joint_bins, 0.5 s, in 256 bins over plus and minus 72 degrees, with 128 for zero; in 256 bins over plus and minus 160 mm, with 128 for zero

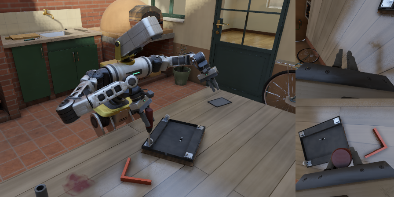R joints 78 56 -59 127 -101 91 -131, 419 -168 189, 39 20 -90, 34 -94 -6, 35. L joints 68 79 -49 127 -113 93 -24, 429 362 205, 53 20 -82, -75 -35 -57, 15. Torso joints 309. Base. Camera 1088 -811 748, -66 62 -43, 68 73 1

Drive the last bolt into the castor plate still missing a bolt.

129 126 127 127 127 129 129 58 128 128 128 128 128 128 128 34 128 128 128 128
